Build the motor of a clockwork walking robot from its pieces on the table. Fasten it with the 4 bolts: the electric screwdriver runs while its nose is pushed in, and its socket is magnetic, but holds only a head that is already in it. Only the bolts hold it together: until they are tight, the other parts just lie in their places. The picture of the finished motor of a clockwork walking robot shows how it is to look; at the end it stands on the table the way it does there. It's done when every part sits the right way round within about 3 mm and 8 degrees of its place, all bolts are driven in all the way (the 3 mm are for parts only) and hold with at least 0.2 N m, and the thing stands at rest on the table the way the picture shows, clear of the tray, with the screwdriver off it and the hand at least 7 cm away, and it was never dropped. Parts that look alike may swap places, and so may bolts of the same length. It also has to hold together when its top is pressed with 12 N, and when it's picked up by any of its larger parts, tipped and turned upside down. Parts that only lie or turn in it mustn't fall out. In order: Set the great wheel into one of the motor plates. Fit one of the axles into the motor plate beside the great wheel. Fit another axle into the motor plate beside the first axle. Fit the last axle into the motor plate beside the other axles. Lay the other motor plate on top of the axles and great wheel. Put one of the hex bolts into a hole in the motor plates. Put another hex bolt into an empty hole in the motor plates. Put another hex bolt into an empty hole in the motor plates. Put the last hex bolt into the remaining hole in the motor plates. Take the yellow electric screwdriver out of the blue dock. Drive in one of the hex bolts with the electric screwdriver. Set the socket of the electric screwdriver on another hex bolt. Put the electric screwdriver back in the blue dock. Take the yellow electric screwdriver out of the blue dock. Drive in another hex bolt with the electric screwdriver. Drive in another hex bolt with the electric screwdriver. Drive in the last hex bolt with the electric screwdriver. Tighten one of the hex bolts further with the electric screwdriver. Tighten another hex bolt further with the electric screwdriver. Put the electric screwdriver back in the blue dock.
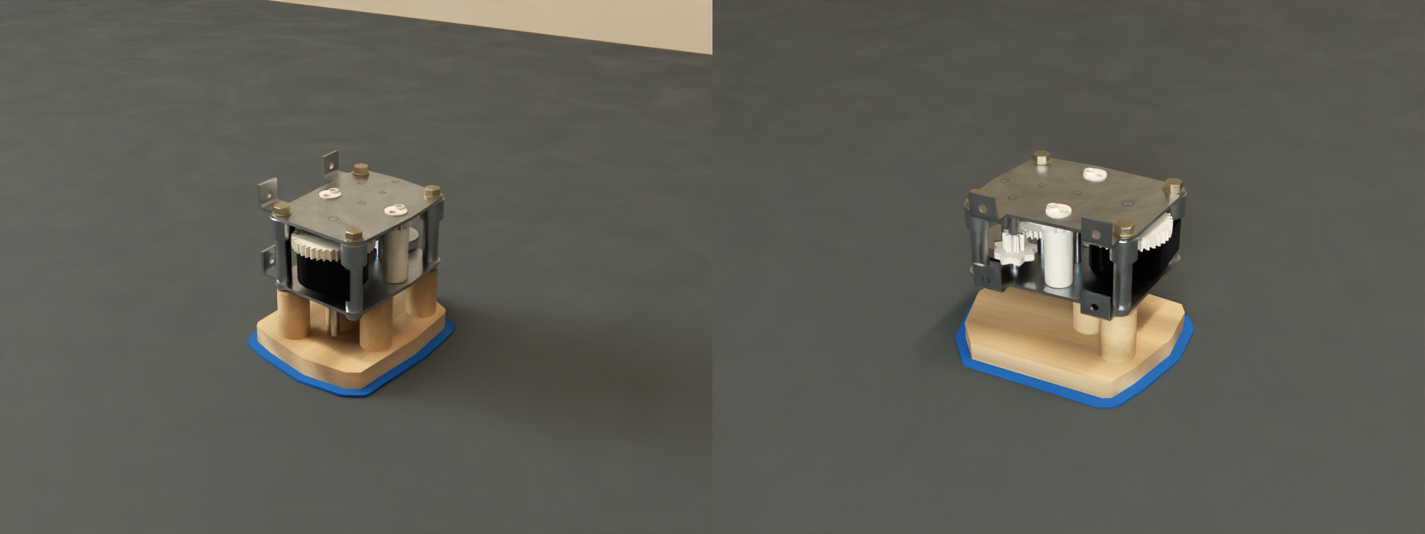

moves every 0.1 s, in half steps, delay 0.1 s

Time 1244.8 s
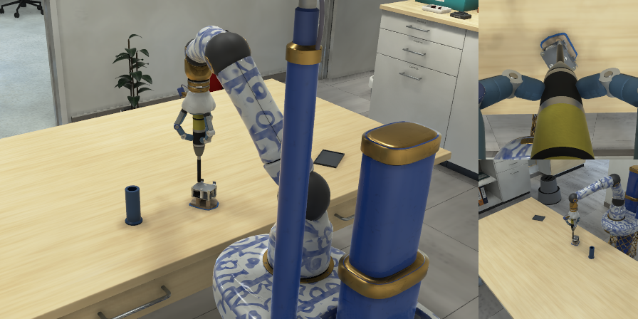C525 R479671638500600500599500516029t500478632i522513632m483510632e499588562

R504502501500434500500
R502502500500434500500
R502498502500434500500
R502498502498434500500
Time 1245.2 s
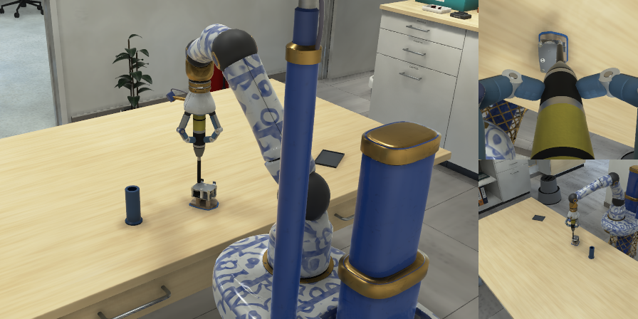C525 R480671639500600499579500562029t500478632i522513632m483510632e503586564

R502500502498434500500m522491483
R502500502500454500500
R502500500500480500500
Rm523490483
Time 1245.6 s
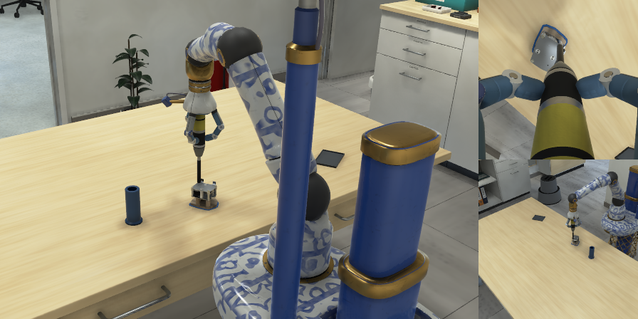C525 R480671639501600499545501589029t500478632i522513632m483510632e505586566

hold
hold
Rt499512492
hold
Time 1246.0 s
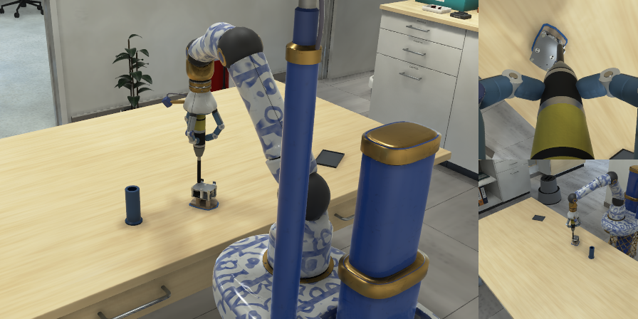C525 R480671639500600499543501590029t500478632i522513632m483510632e505586566

hold
hold
hold
hold
